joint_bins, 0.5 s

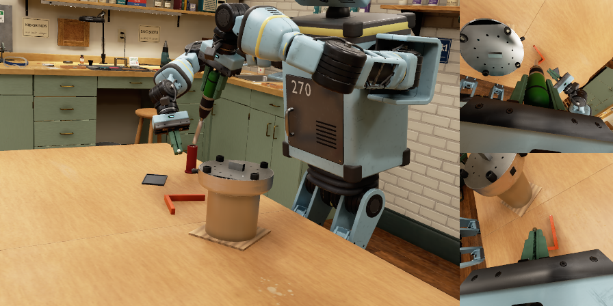R joints 87 62 -101 104 -63 45 -51, 418 -215 175, 2 66 -75, 96 -22 -17, 3. L joints 100 23 -74 98 -83 84 -81, 440 -1 392, 1 -39 -92, 39 -84 36, 35. Torso joints 506. Base. Camera 1149 1227 572, -52 -82 -24, -85 52 8

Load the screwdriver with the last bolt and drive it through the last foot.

118 105 147 124 149 121 77 0 116 128 137 137 125 112 60 57 128 128 128 128
